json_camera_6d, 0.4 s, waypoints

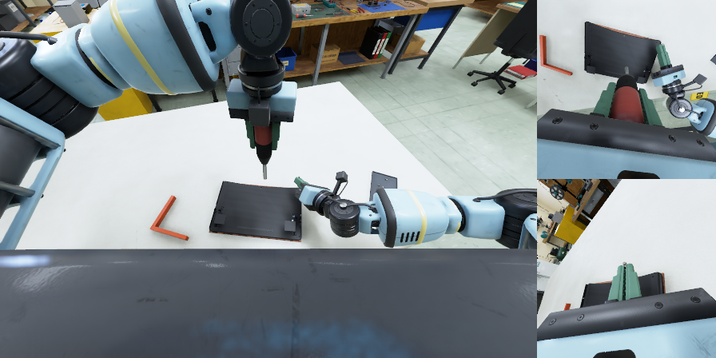R 103 8 608, -39 -42 82, 85 17 50, 2. L -10 -79 386, 0 57 82, 99 9 -7, 36. Base. Head 0 56. Camera 1364, 0 -56 -83
{"right": {"position": [0.103, 0.008, 0.608], "rotation": [0.346, -0.891, -0.294, 0.851, 0.166, 0.498], "gripper": 0.002}, "left": {"position": [-0.010, -0.079, 0.386], "rotation": [0.112, -0.815, 0.568, 0.994, 0.091, -0.066], "gripper": 0.036}, "base": [0.000, 0.000, 0.000], "head": [-0.002, 0.978]}

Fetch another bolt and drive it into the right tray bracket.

{"right": {"position": [0.051, 0.040, 0.572], "rotation": [0.026, -0.854, -0.519, 0.828, -0.273, 0.490], "gripper": 0.000}, "left": {"position": [-0.009, -0.065, 0.404], "rotation": [0.103, -0.817, 0.568, 0.995, 0.086, -0.057], "gripper": 0.000}, "base": [0.000, 0.000, 0.000], "head": [-0.001, 0.978]}
